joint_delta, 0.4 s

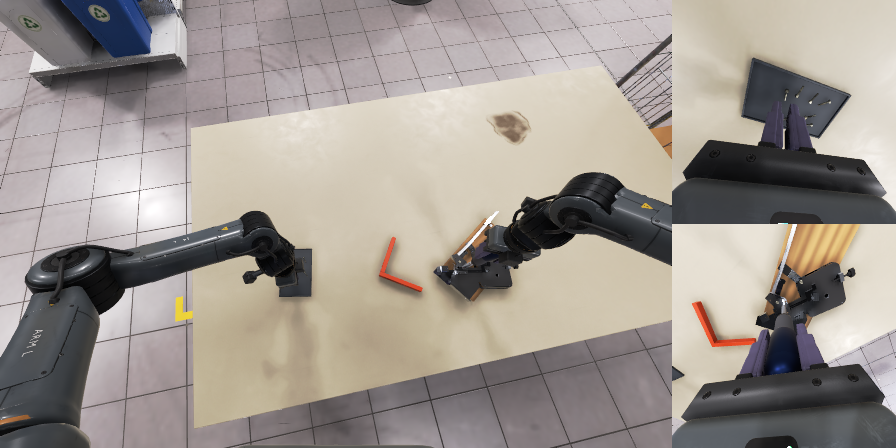R joints 95 67 -121 111 -65 -7 -33, 396 -382 182, 0 -1 -100, -26 -97 1, 35. L joints 55 32 -93 97 -67 -30 68, 371 126 44, 1 -5 -100, 98 18 0, 10. Torso joints 510. Base. Head 0 69. Camera 216 0 857, 36 0 -93, 0 -100 0

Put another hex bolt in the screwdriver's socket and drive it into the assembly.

R517512510516477504506465 L500499500499500500500500 E500500
